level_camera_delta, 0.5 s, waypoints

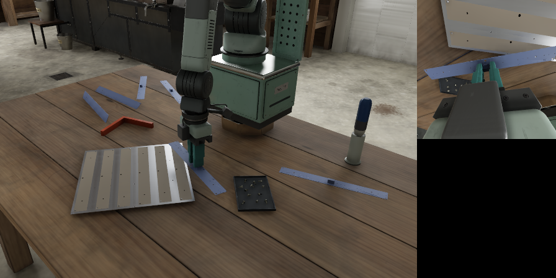R -33 541 861, 0 100 0, -48 1 88, 17. Camera 609, 0 48 88, 100 0 0

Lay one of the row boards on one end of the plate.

R457515545500535501483
